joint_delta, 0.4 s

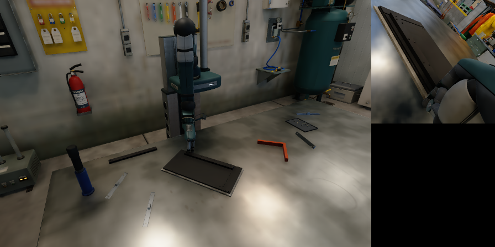R joints 28 50 130 -45 0, 473 -201 12, 12 -6 -99, 87 -46 14, 0, tips 21 44 80, 18 43 123, 6 44 74. Torso joints 645. Base. Camera 1212 -543 600, -81 35 -47, 42 91 -5

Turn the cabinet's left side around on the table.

R509506479515497500t500500500i498510503m500500499 B500500500
